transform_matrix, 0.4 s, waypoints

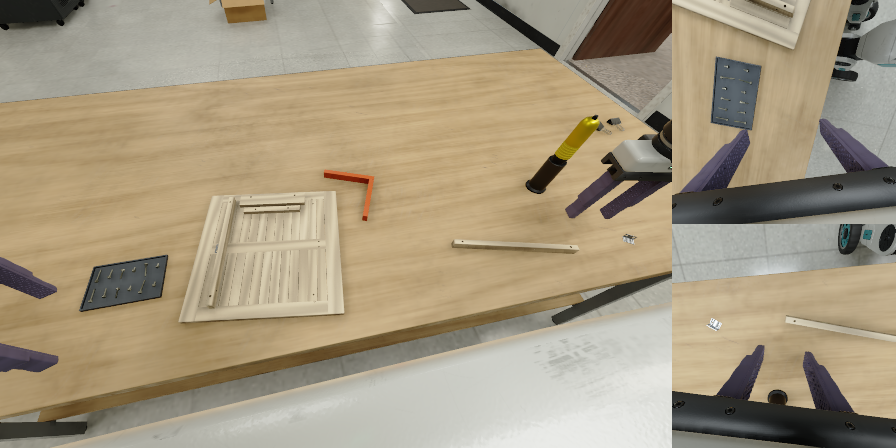R 371 -595 89, 5 -2 -100, 24 97 -1, 60. L 339 379 123, 0 0 -100, -95 -32 0, 108. Base. Head -12 55. Camera 141 -15 536, 56 -12 -82, -21 -98 0
right matrix: -0.970 0.236 0.055 0.371 0.235 0.972 -0.022 -0.595 -0.058 -0.008 -0.998 0.089; gripper: 0.060
left matrix: 0.324 -0.946 0.000 0.339 -0.946 -0.324 -0.004 0.379 0.004 0.002 -1.000 0.123; gripper: 0.108
base: 0.000 0.000 0.000
head: -0.210 0.959

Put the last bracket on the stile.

right matrix: -0.762 0.648 0.001 0.320 0.648 0.762 -0.003 -0.726 -0.003 -0.002 -1.000 0.084
